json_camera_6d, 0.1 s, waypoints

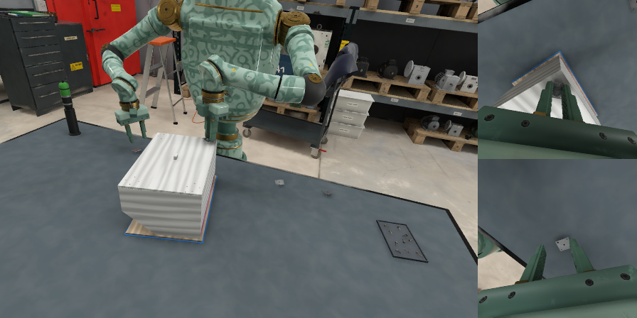R -402 -85 1058, 1 85 52, -77 34 -54, 42. L -95 -80 888, -10 86 50, 66 43 -61, 16. Base. Camera 574, 10 -86 -51
{"right": {"position": [-0.402, -0.085, 1.058], "rotation": [0.635, 0.394, -0.664, -0.772, 0.340, -0.537], "gripper": 0.042}, "left": {"position": [-0.095, -0.080, 0.888], "rotation": [0.742, -0.271, 0.613, 0.663, 0.434, -0.610], "gripper": 0.016}, "base": [0.000, 0.000, 0.000]}

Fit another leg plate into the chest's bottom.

{"right": {"position": [-0.409, -0.063, 1.075], "rotation": [0.746, 0.390, -0.540, -0.662, 0.343, -0.667], "gripper": 0.042}, "left": {"position": [-0.095, -0.080, 0.888], "rotation": [0.741, -0.267, 0.616, 0.663, 0.438, -0.608], "gripper": 0.013}, "base": [0.000, 0.000, 0.000]}
